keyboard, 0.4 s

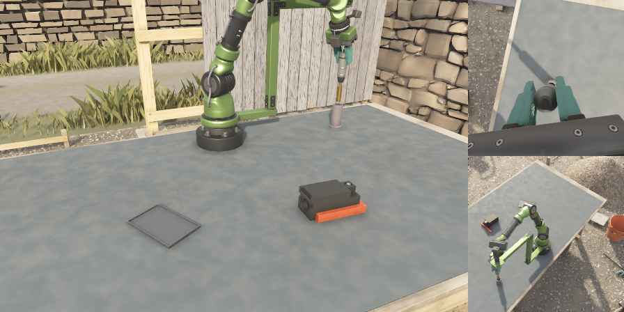R 402 234 1317, 31 90 30, 70 0 -72, 30. Camera 493, 0 43 90, 100 1 0

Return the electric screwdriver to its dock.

> f38 x30
